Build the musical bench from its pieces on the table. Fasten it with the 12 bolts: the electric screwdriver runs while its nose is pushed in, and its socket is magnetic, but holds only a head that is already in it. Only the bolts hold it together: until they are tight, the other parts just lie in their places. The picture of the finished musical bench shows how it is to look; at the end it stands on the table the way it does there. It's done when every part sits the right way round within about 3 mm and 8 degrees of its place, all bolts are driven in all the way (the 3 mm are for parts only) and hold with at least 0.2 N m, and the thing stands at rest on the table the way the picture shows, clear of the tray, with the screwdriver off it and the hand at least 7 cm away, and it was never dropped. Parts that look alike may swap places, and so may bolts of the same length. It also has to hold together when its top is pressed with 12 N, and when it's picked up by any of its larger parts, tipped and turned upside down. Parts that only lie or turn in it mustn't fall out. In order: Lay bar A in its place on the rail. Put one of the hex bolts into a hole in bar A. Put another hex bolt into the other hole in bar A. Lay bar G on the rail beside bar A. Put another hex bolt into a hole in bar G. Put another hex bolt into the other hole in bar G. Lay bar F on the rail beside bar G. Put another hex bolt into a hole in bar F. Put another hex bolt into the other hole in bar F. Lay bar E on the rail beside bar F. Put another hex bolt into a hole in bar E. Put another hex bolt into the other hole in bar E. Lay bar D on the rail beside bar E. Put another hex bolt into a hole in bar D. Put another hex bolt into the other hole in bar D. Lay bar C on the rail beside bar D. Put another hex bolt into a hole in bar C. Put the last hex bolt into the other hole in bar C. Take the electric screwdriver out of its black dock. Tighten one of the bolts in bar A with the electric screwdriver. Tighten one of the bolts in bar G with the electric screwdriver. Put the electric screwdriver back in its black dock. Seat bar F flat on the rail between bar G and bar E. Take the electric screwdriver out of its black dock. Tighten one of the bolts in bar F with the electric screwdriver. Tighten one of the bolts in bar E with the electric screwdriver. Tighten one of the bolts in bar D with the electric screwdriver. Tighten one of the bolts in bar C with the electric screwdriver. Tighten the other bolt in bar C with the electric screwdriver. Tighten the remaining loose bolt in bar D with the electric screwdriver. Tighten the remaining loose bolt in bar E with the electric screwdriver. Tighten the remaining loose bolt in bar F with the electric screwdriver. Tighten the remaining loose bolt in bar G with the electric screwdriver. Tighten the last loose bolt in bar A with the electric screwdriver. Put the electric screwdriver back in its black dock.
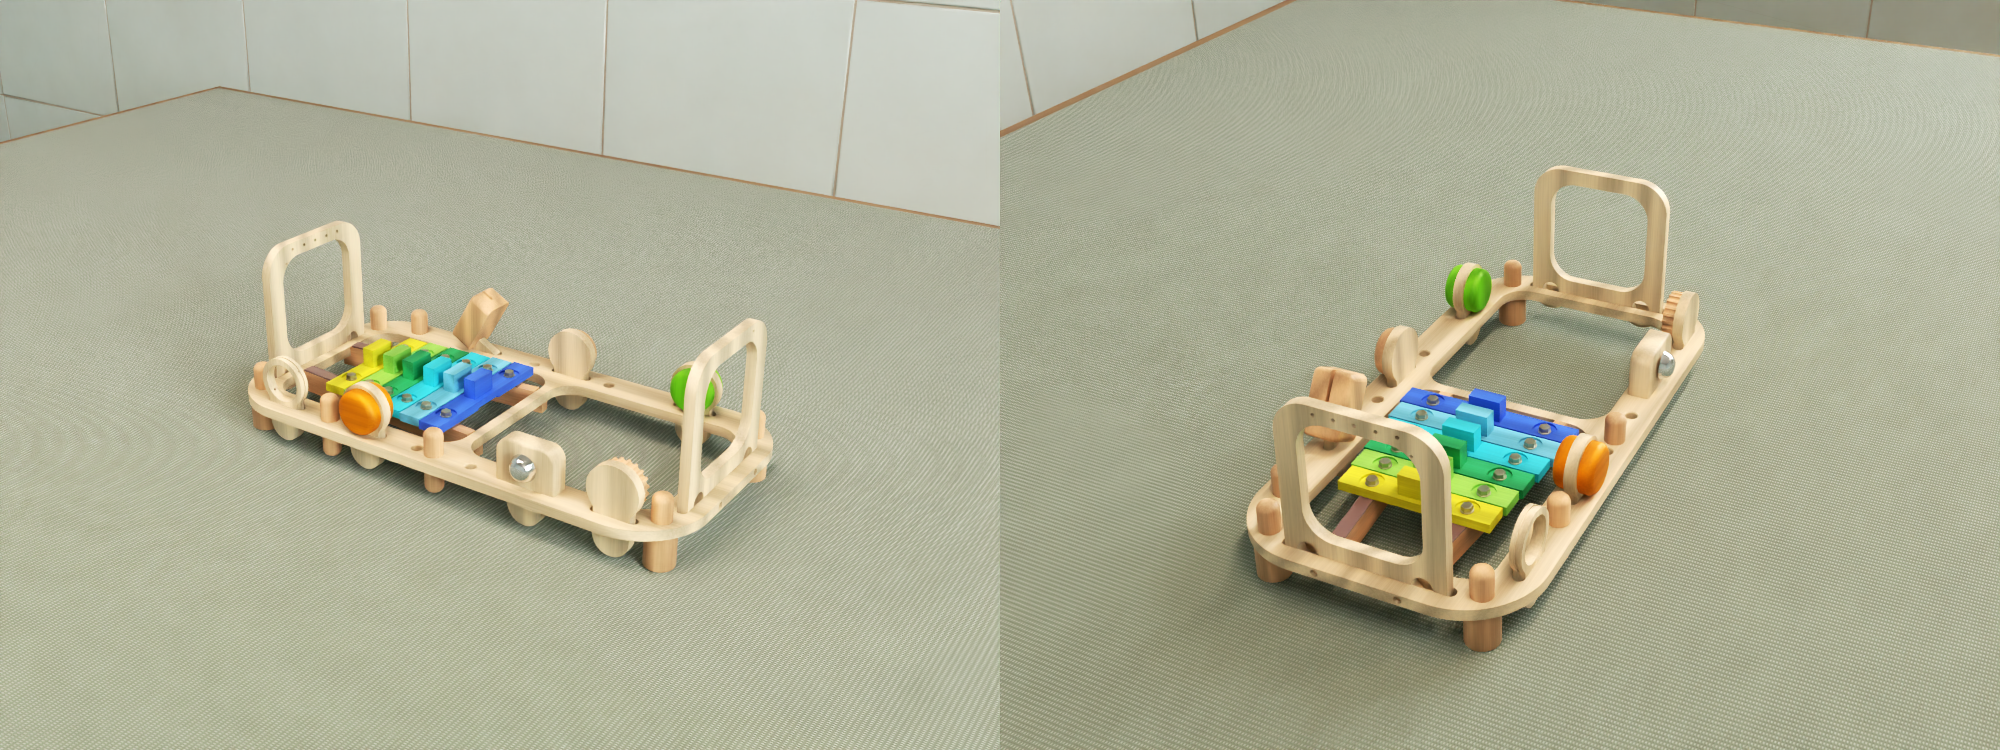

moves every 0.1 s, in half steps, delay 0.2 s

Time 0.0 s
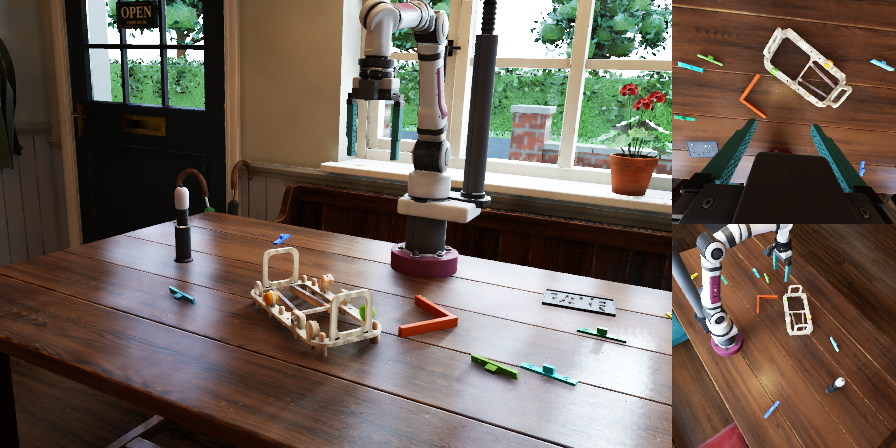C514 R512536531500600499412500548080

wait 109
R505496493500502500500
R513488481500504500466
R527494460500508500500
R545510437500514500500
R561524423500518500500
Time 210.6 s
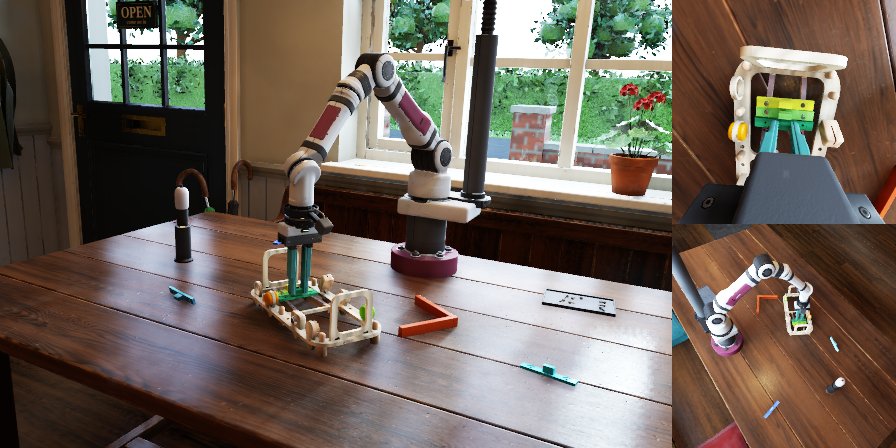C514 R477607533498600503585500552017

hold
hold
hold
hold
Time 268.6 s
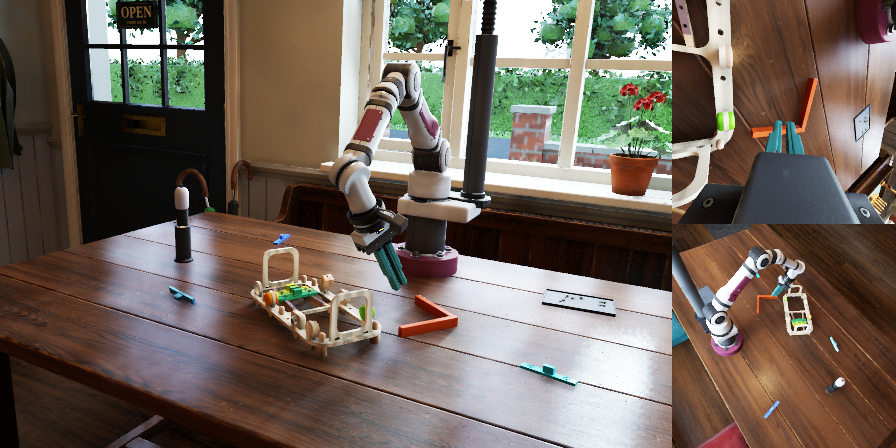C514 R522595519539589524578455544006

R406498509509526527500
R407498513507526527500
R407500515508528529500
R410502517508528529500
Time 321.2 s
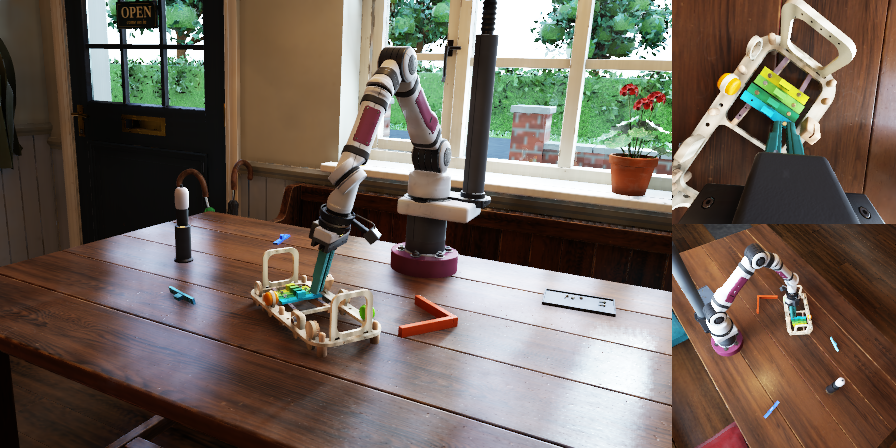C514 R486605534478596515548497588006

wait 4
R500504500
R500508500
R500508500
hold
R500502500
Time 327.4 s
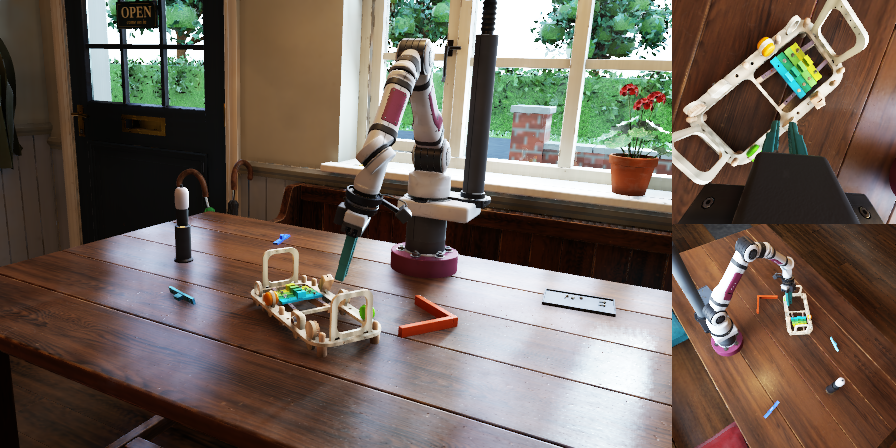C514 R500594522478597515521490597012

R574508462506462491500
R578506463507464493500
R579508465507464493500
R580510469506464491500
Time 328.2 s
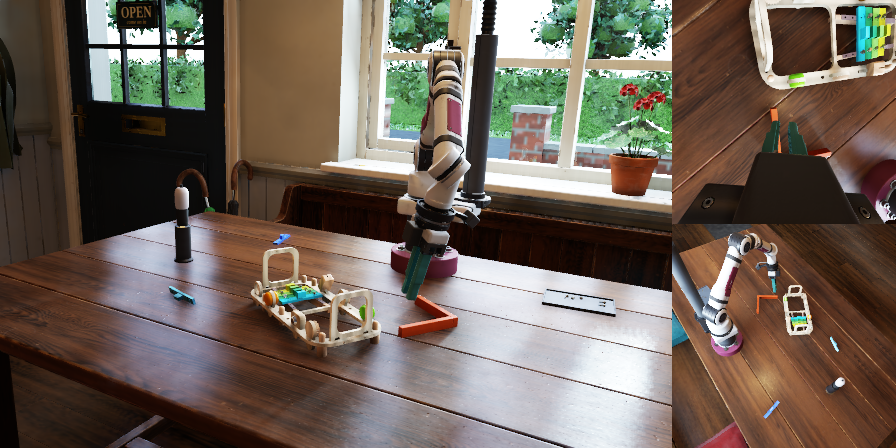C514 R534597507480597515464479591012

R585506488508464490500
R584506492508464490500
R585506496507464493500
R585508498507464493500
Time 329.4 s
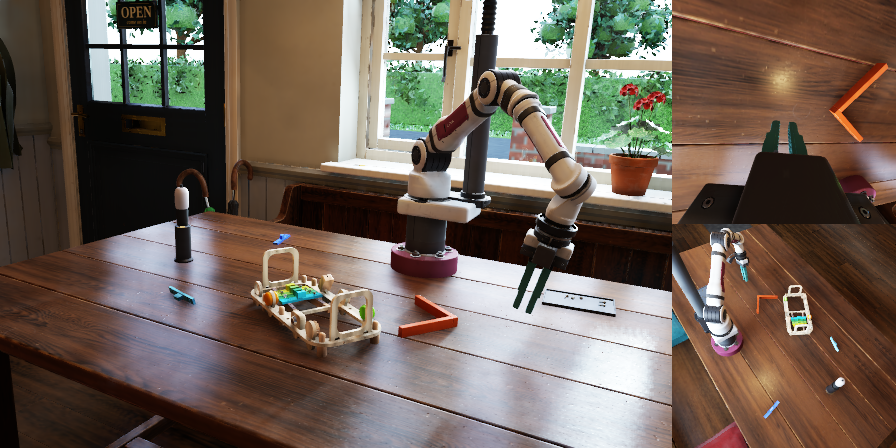C514 R588601508482597518408477532012

R582508534509464492500
R580508536509464492500
R577508541511464492500
R577508542511464492500
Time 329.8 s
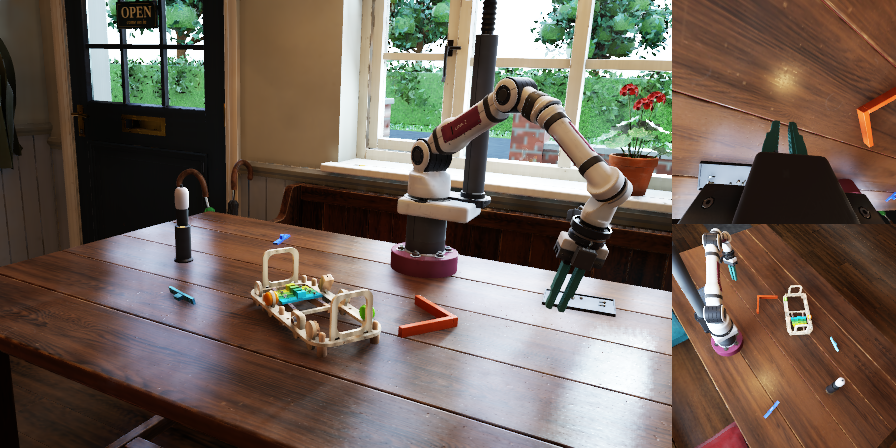C514 R605603515481596519402479506012

R576508547511464492500
R575508551511464492500
R571508552511466492500
R567510555511466492500
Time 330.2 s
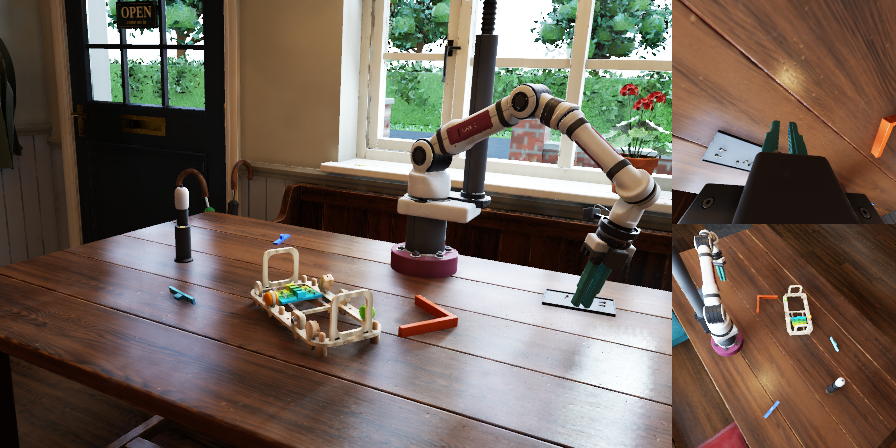C514 R621604525480596521404485478012

R566510559511464492500
R562508562511466494500
R561506566513466493500
R559506564513466492500
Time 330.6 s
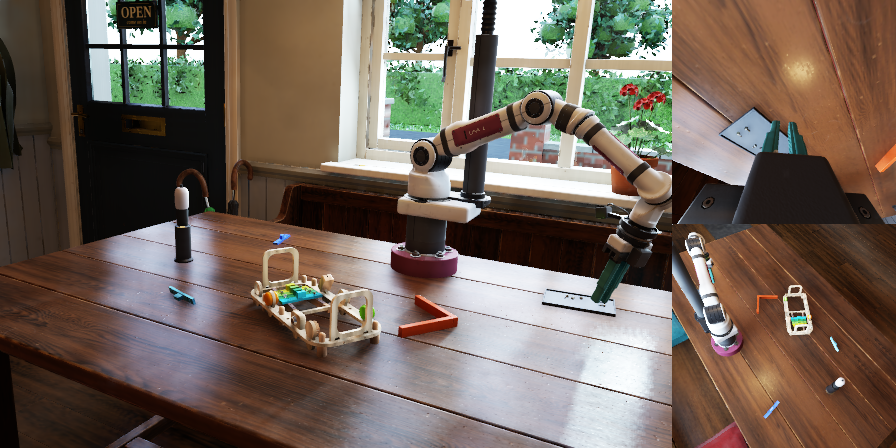C514 R635606537478595523412491453012

R552510559511468492500
R540514551509474494500
R524520532506486497500
R510524512
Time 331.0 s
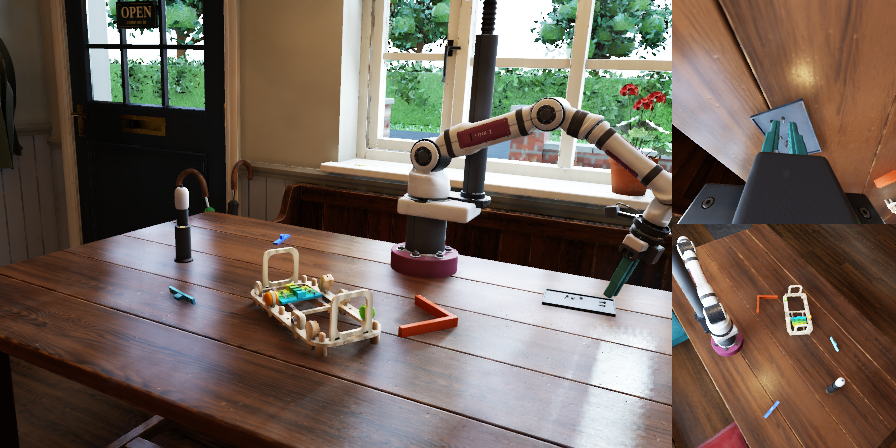C514 R646608550477594525425499434012

R502516502
hold
R500502498
hold
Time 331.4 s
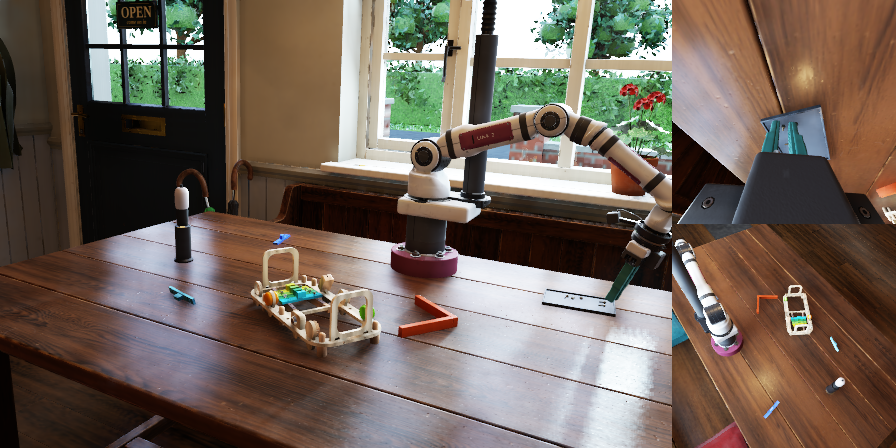C514 R647612552477594525426500432012

hold
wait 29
R495500507
R486500515
R483502519
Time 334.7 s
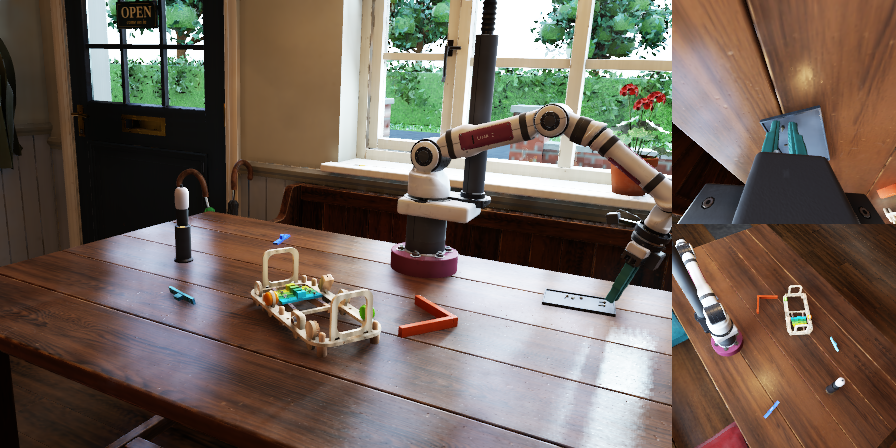C514 R647612552477594525426500432012

R487508517
R492512512
R495512505500502500500
R498508500
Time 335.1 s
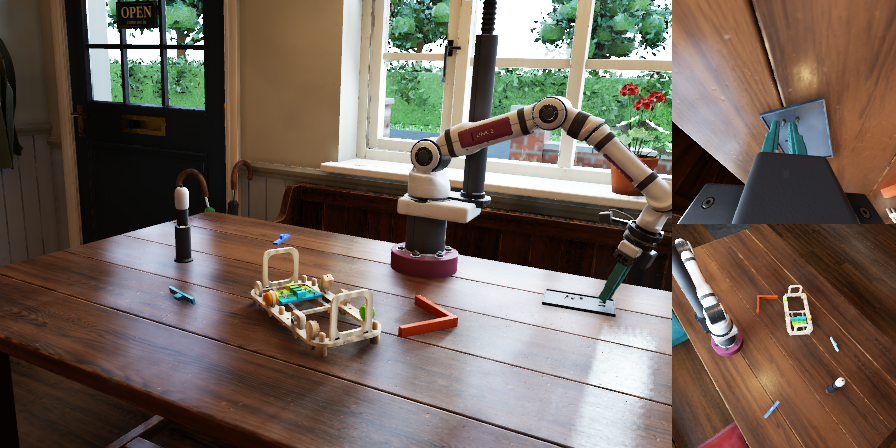C514 R644613555477594525426500432012

R500504500500500500495
hold
R500500500
hold
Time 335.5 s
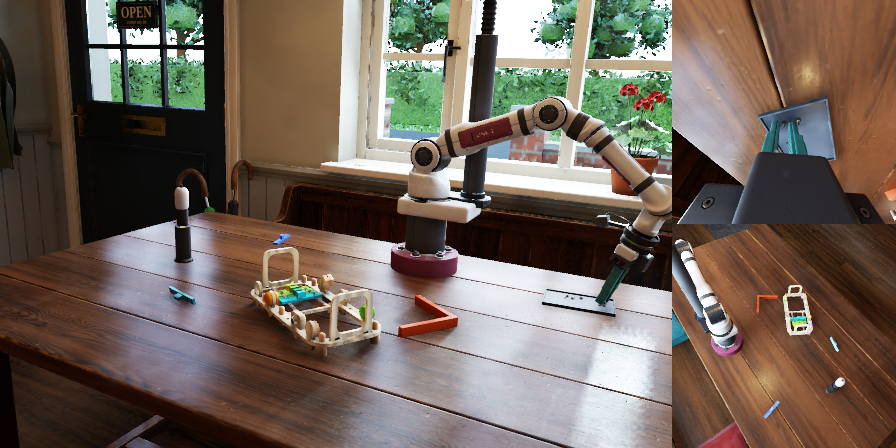C514 R644614555478594525426500433012

R500500500500500500497
R500500500
hold
hold
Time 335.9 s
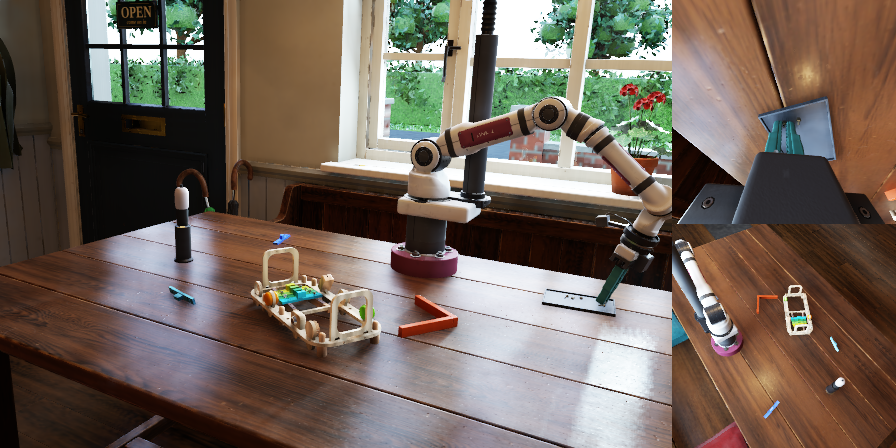C514 R644614555477594525426500433006

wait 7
R500492500500504500500
R500484500500510500500
R500484502500518500500
R499494504500526500500
R499500504500532500500
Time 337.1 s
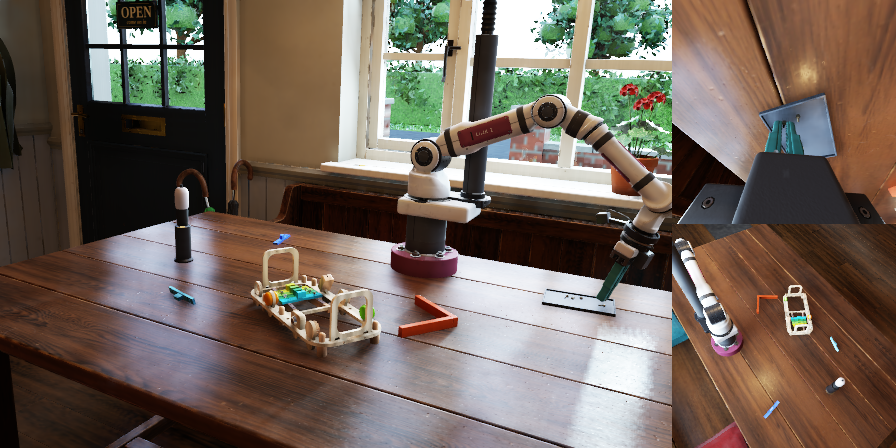C514 R644612556479594527421500438006

R500500502500536500500
R498500502500536500500
R498500502500536500500
R498498502500536500500
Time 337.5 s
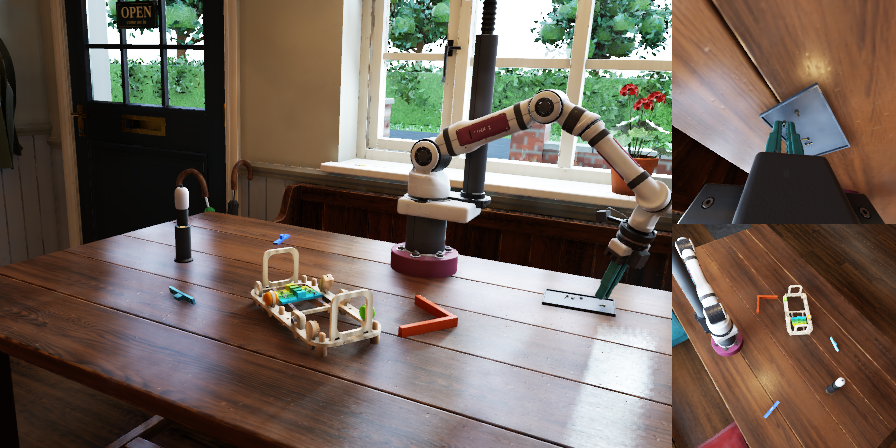C514 R644612556486594530410500457006

R498498502500536500500
R498500502500536500500
R500500502500536500500
R500500502500536500500
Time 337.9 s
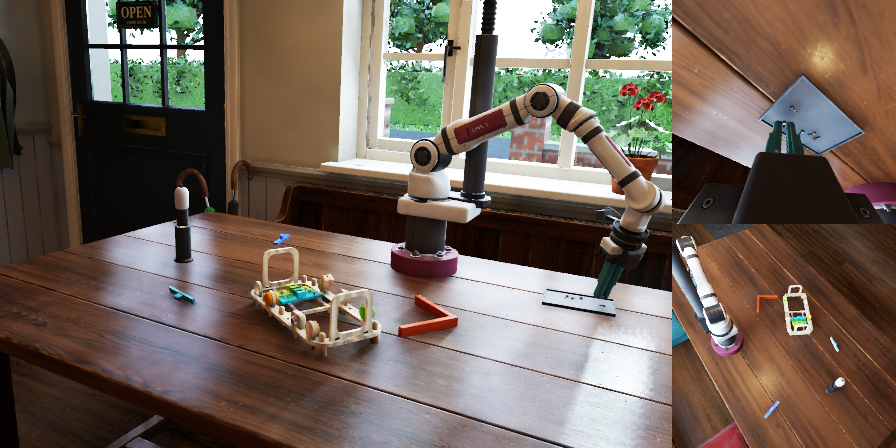C514 R643612557495594533401500485006

R499500504500536500500
R499500504502536500500
R499500504502534500500
R498502502500530500500
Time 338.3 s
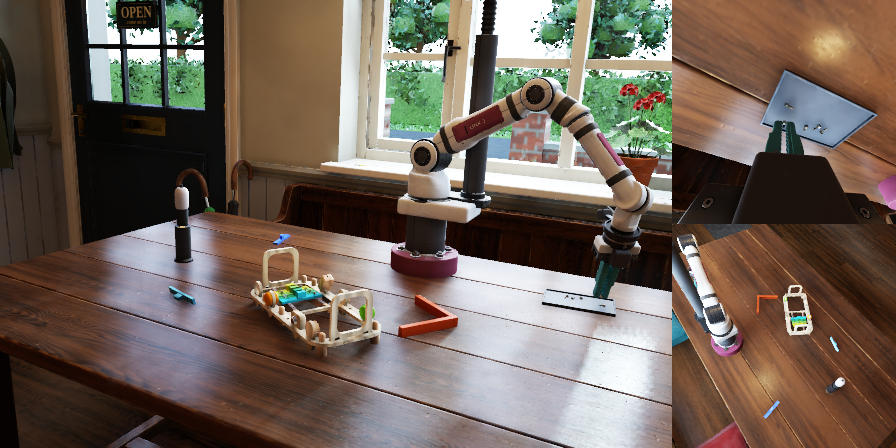C514 R643612557504594534401500512006

R500504500500524500500
R500510500500516500500
R500514500
R500510500
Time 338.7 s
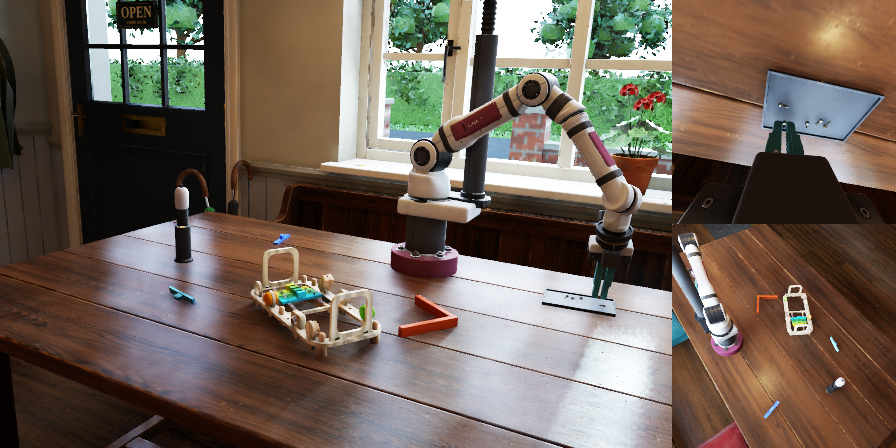C514 R643613557510594532405500530006

R500504500500500500506
hold
hold
hold
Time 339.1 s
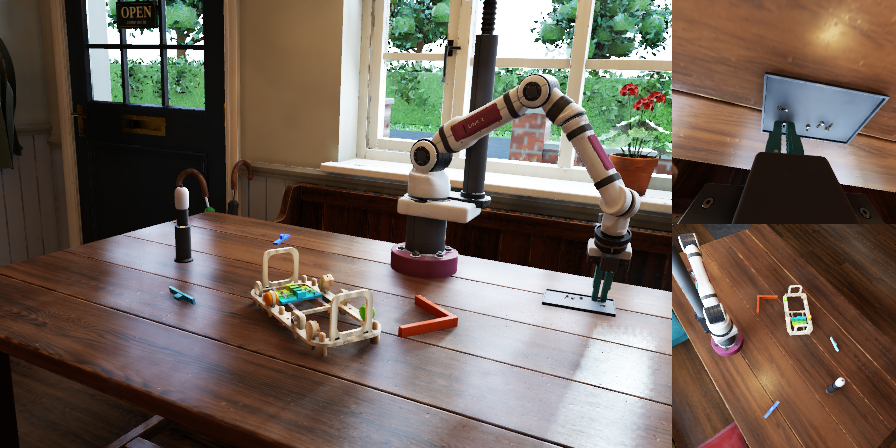C514 R643614558511594532405500531010

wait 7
R500496500
R500484498504500499500
R499476496510500498500
R497482493519500494500
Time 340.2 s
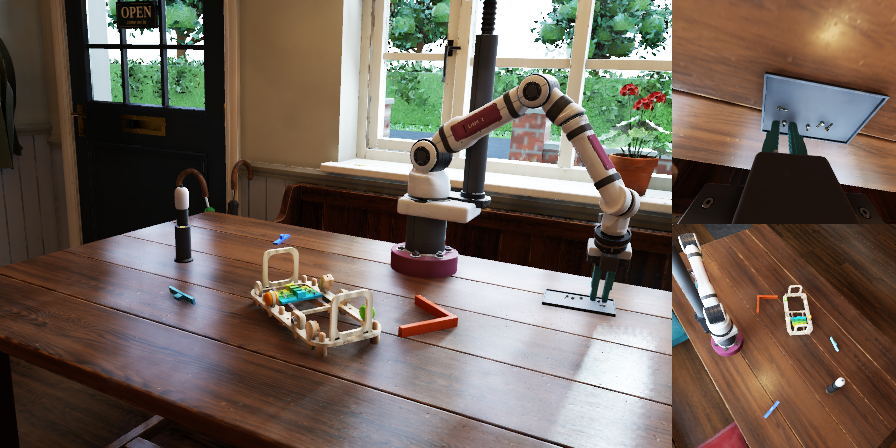C514 R643614558511594533405500531012

R496494489527500491500
R495498487531500490500
R495498485533500490500
R495500485533500490500
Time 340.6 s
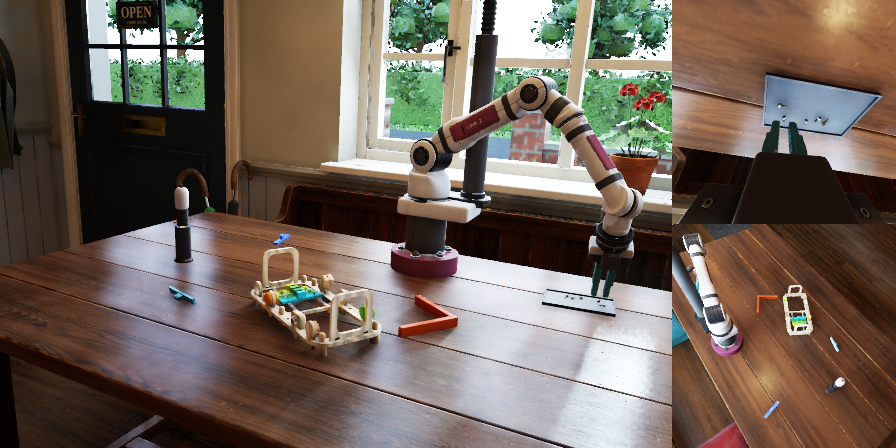C514 R642611556514589544405500531012

R495502487534500487500
R495502487532502488500
R495500485532502488500
R495500485533500490500
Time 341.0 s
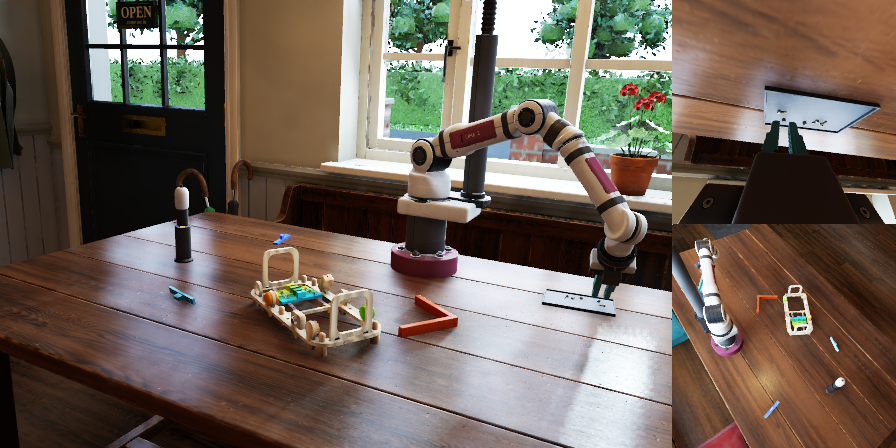C514 R641610553521572566405500530012

R497500486533500490500
R498502488527500491500
R496502491521502492500
R497502494515502495500
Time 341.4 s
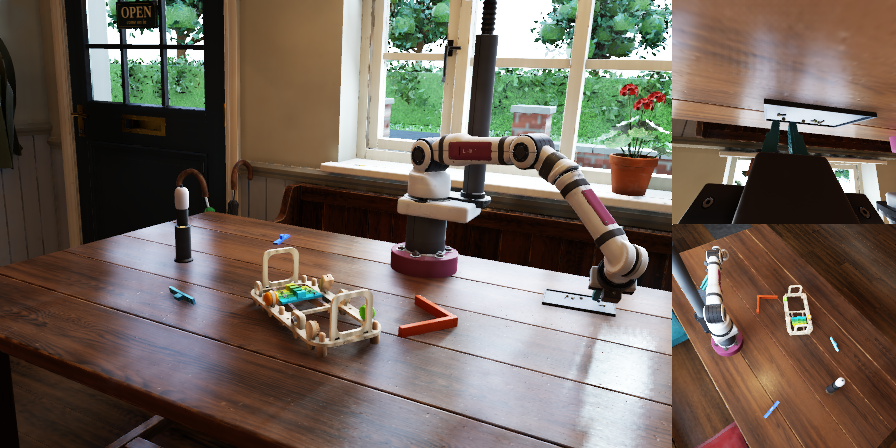C514 R640610549525553581405500530012

R499500496509502496500
hold
hold
hold
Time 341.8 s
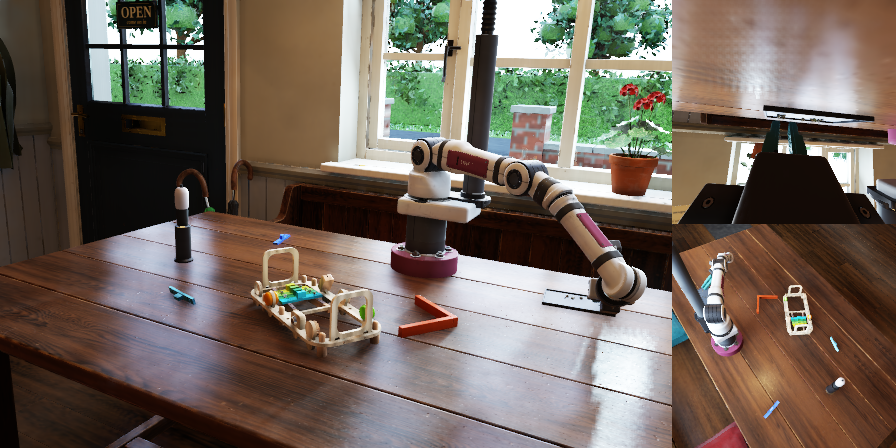C514 R640611548528545585405500531012

hold
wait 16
R501500508
R506502519
R510502531
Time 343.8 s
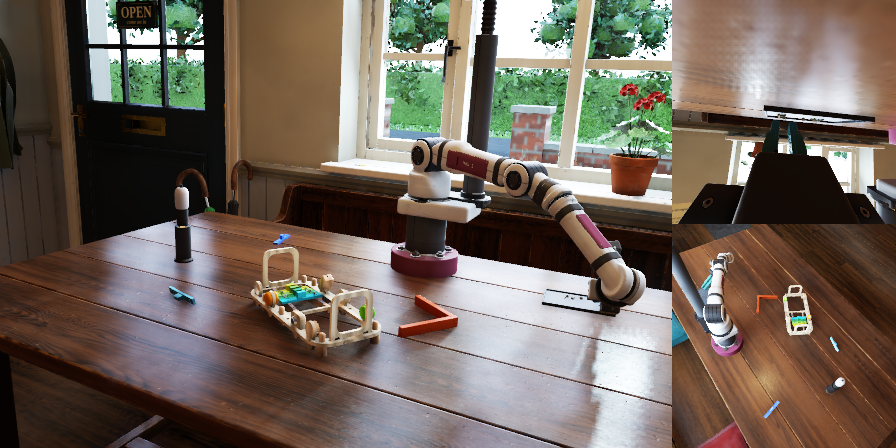C514 R640610549528544585405501531012

R511502539502502500500
R511506535
R508512523
R504514509
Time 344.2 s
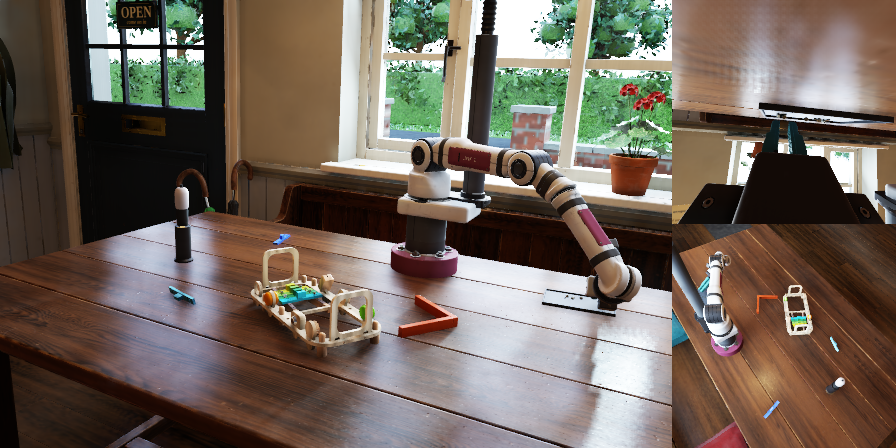C514 R642611555529544585405500532012

R501512504
R500508500
R500502500500500500488
hold
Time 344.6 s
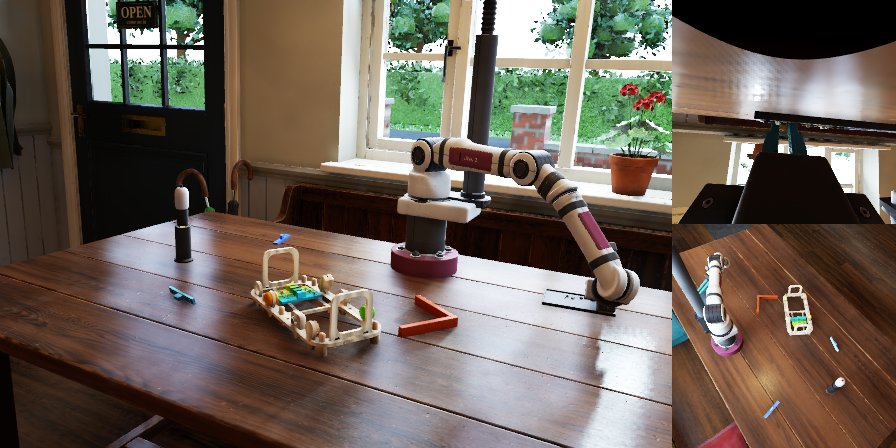C514 R643613557529543585405500532012

R500502500498500500500
hold
hold
hold
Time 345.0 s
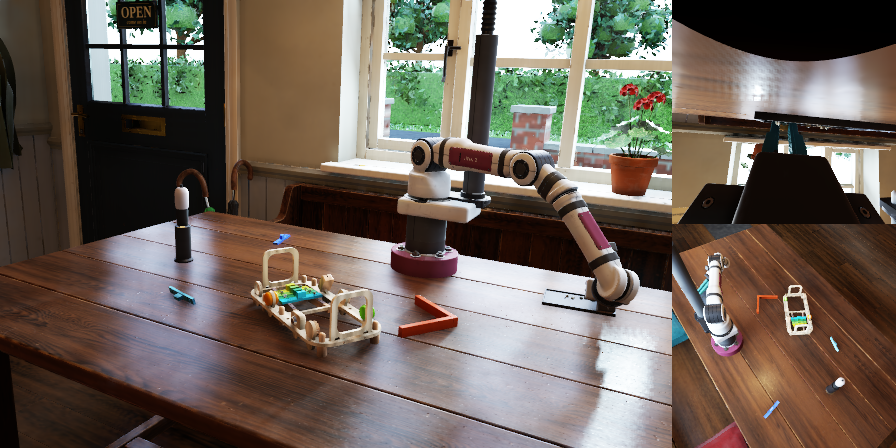C514 R643613557529544585405500532012

hold
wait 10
R497496494
R496490489
R495484487
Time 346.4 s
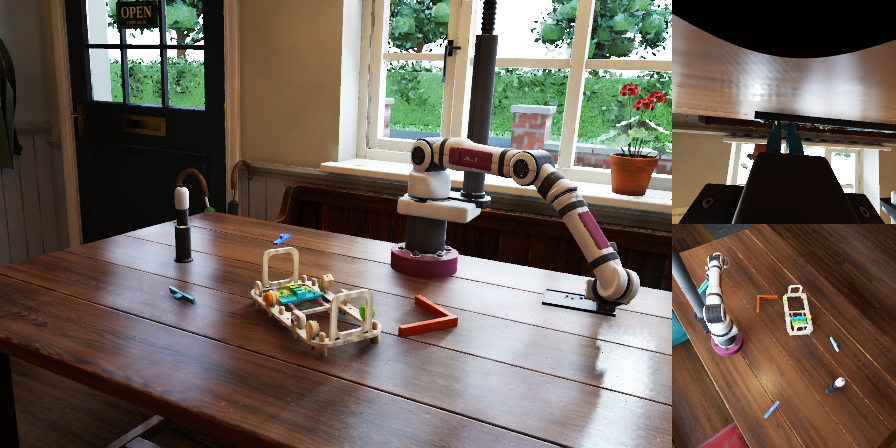C514 R643613557529544585405500532006

R496484489
hold
hold
R500500500
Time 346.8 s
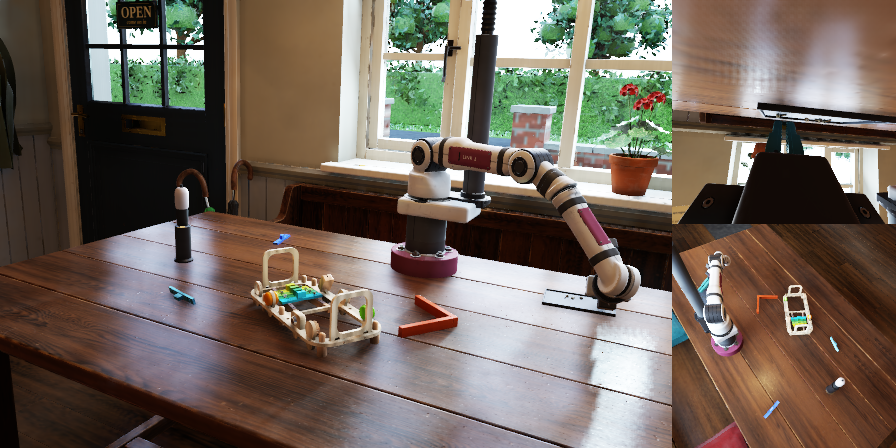C514 R642611555529544585405500532006

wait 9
R500498500
R495486495501502504500
R490472488499504506500
R474474470497510515500
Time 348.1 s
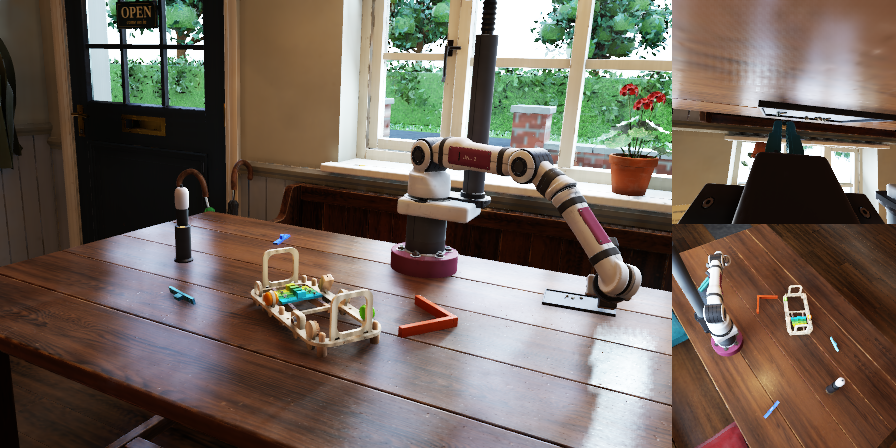C514 R642610555529544585405500532006

R455488456496516523500
R443494446495520529500
R441496444496520531500
R439496444496522531500
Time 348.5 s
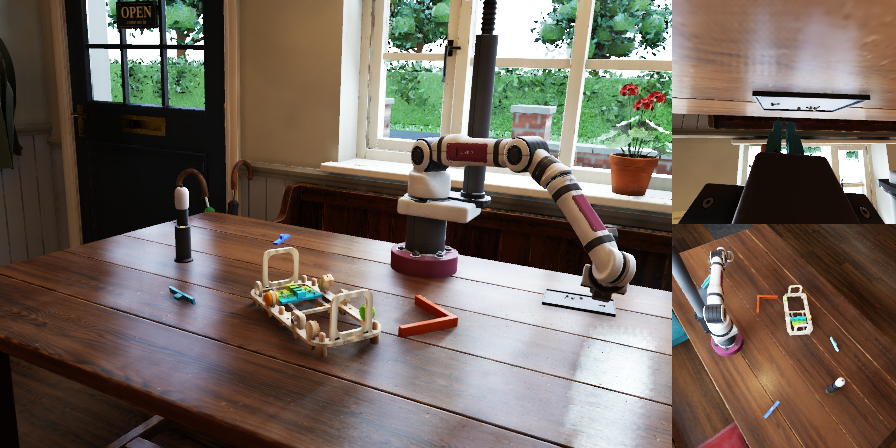C514 R635606547531549581410489541006

R435498447496524531500
R434500449494524532500
R434500451496522531500
R430498454495524529500
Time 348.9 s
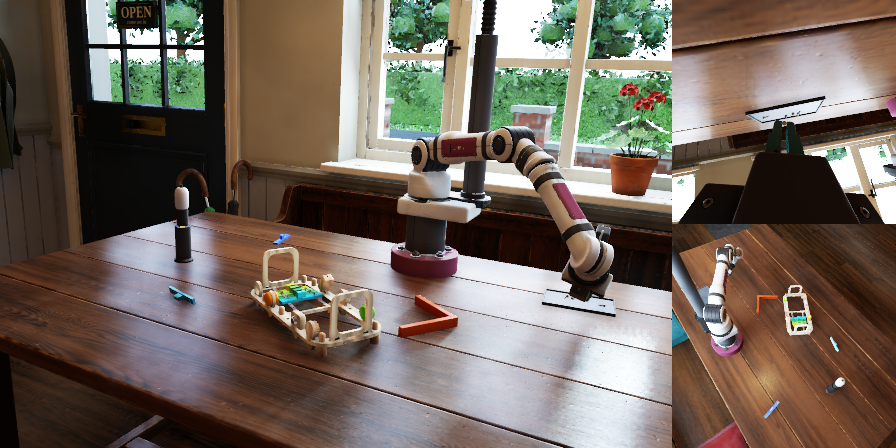C514 R622605536533559574423472557006

R427498457495526529500
R427498459497526529500
R426498461497524529500
R424496463497526529500
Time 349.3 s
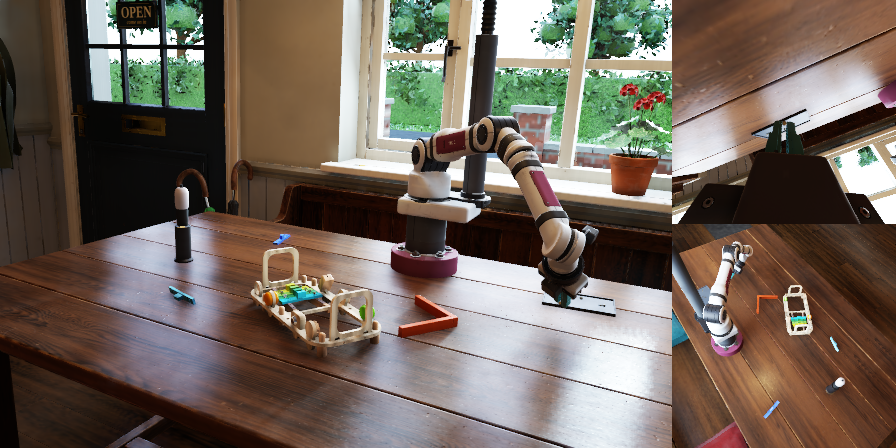C514 R609605527532567567439461569006

R421496468497526529500
R419496470497526527500
R419494470497528527500
R420494472497528527500
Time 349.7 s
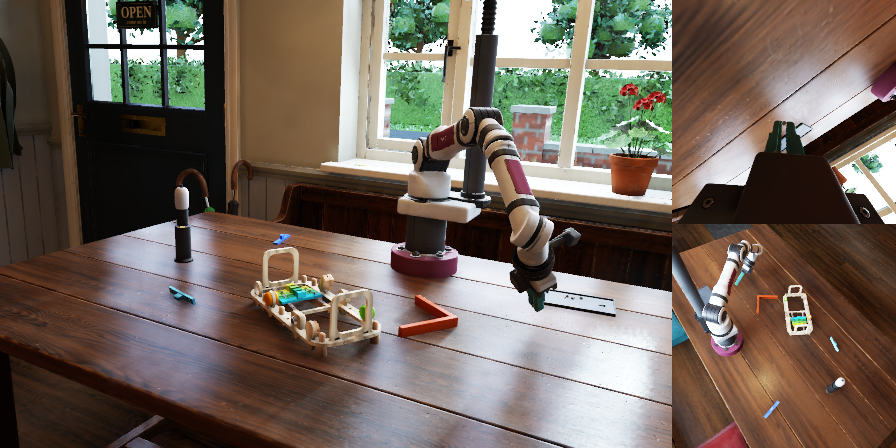C514 R590604519530575559466451580006

R418496475497528527500
R417494479497528527500
R417492483497528527500
R417490483497528527500
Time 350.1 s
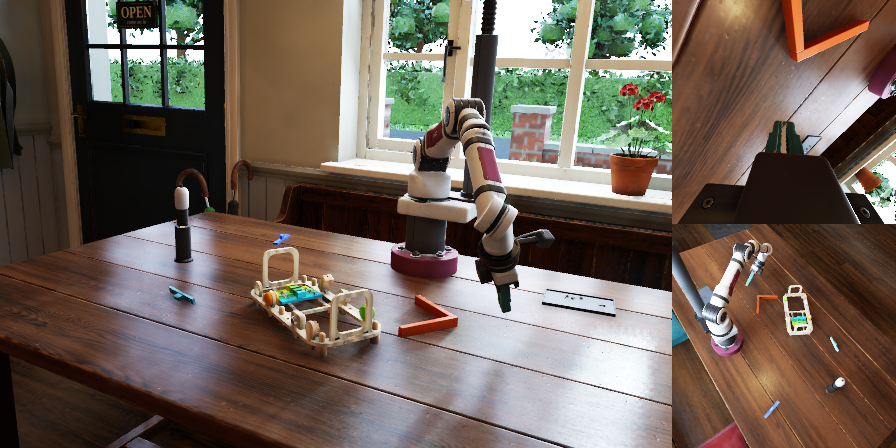C514 R573603513527582551493449586006

R415490483497530527500
R416490487499530525500
R415486492499530525500
R414484496497530525500
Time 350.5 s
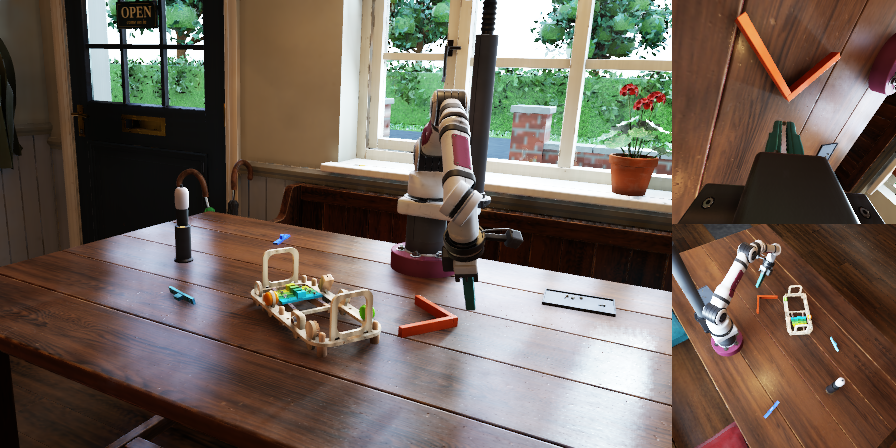C514 R556600510522587544521452585006

R414484498497530525500
R413484500498530523500
R413484502498530523500
R416488506497530525500
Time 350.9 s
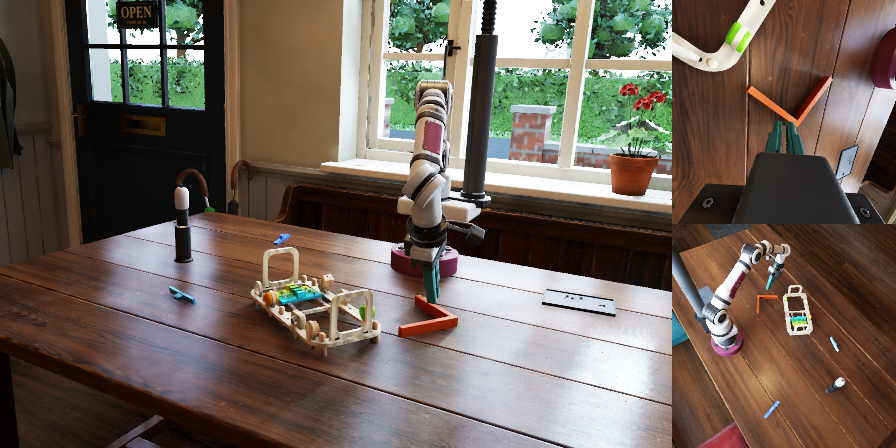C514 R537597509517591538547459578006

R416492508497530525500
R417494512496532523500
R415498516496532523500
R416500518496532523500
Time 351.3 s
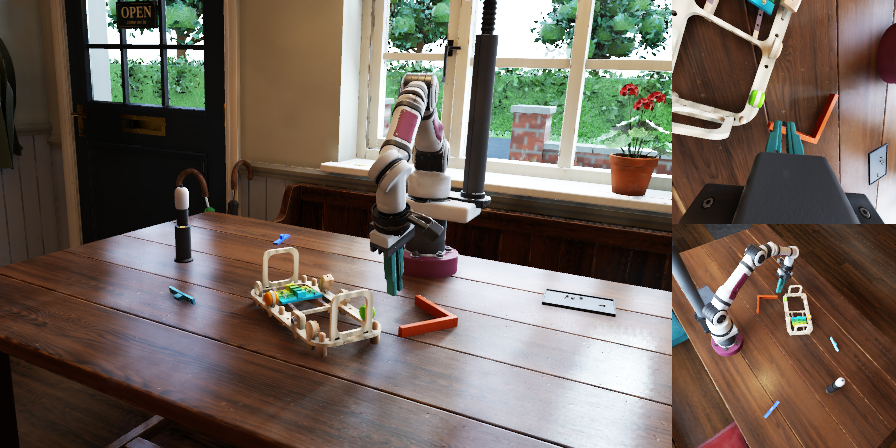C514 R522595510511594533567469567006

R416500518496530523500
R417502522496532521500
R419504525496532521500
R420502527496532523500
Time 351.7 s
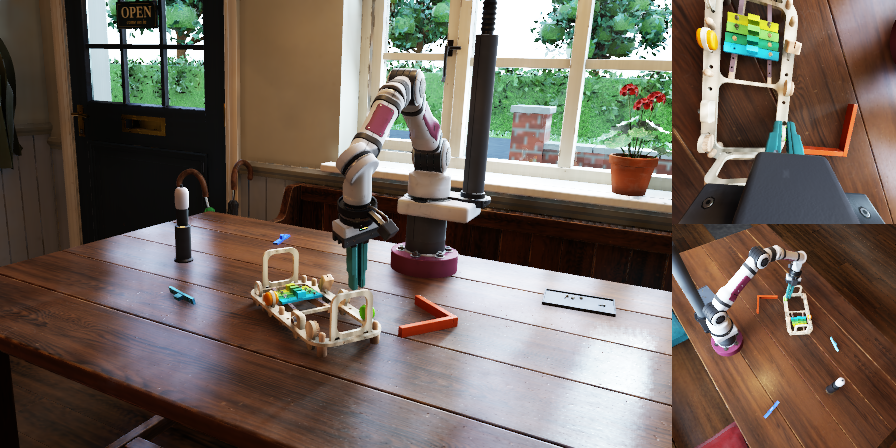C514 R502594514502596528586484548006

R420502529496532523500
R419502534496532523500
R421504535496530521500
R438522528497524517500
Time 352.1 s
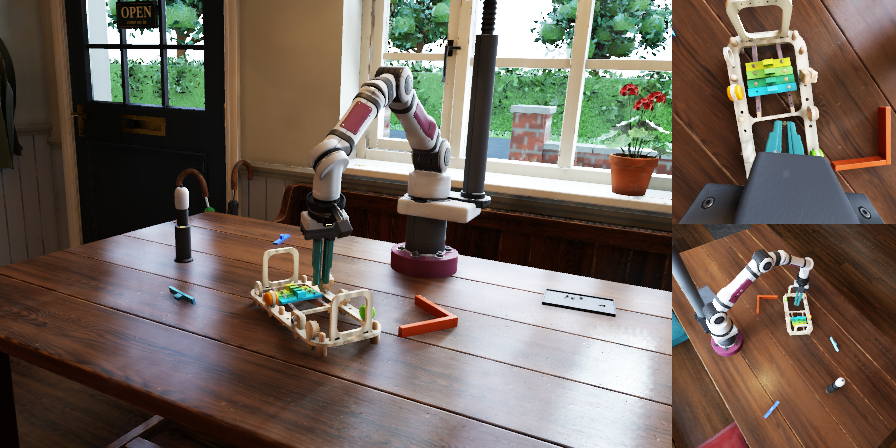C514 R485595520495596526597499525006

R459544520498516513500
R479546510498508509500
R493536503
R498520500
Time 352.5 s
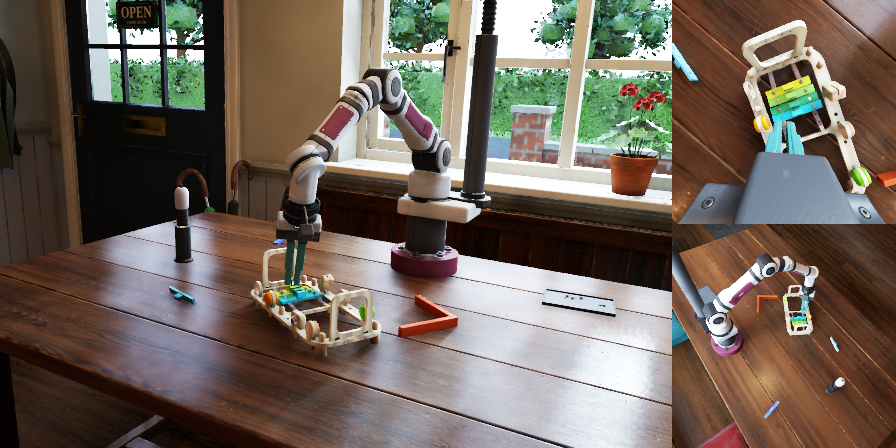C514 R474600525489596525599509510006

R500508500
hold
hold
hold
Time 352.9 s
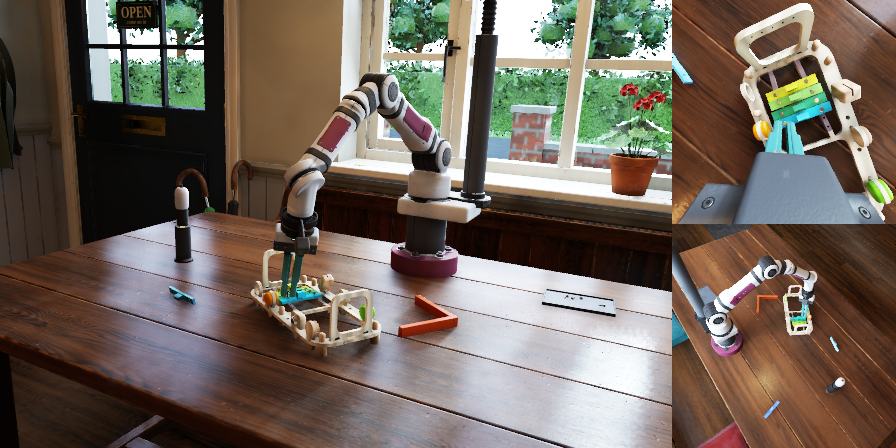C514 R473605526488596524599510509006

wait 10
R500502500500500498500
R500506500499502496500
R500506498499504496500
R500504498
hold
